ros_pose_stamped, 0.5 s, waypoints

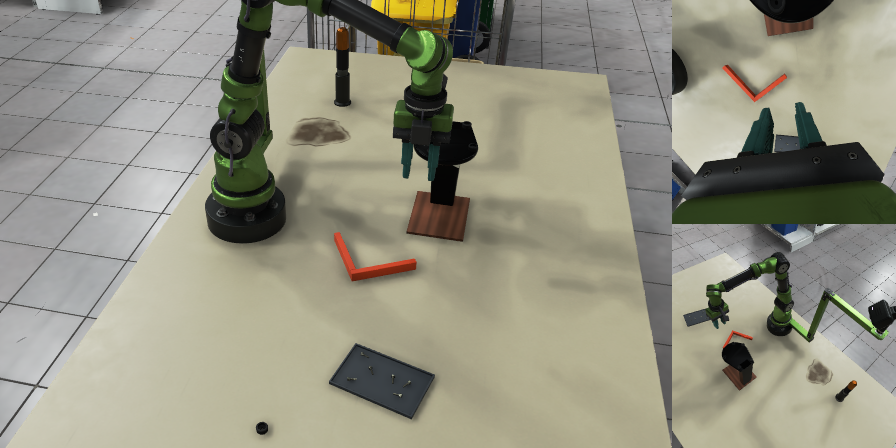R 371 -88 235, 0 1 -100, 100 4 0, 33. Camera 465 -1109 898, -19 77 -61, 97 23 -1
pose: {position: {x: 0.3706, y: -0.0880, z: 0.2352}, orientation: {x: -0.694, y: -0.720, z: -0.002, w: 0.003}}
gripper: {position: 0.0328}

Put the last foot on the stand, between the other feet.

pose: {position: {x: 0.3214, y: -0.2277, z: 0.1917}, orientation: {x: -0.694, y: -0.720, z: 0.000, w: 0.003}}
gripper: {position: 0.0338}
